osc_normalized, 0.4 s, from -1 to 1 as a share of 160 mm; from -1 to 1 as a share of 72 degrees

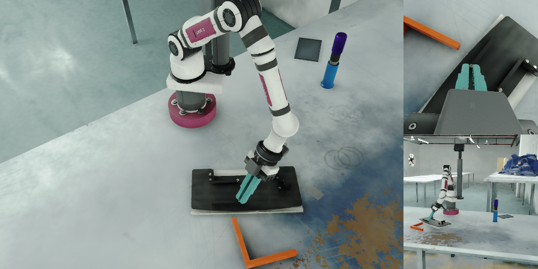R 342 225 41, 38 -34 -86, -68 -73 -1, 6. Camera 812 264 857, -63 -18 -76, -21 98 -6

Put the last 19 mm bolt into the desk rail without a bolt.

[0.000, 0.000, -0.009, 0.000, 0.000, 0.000, 1.00]
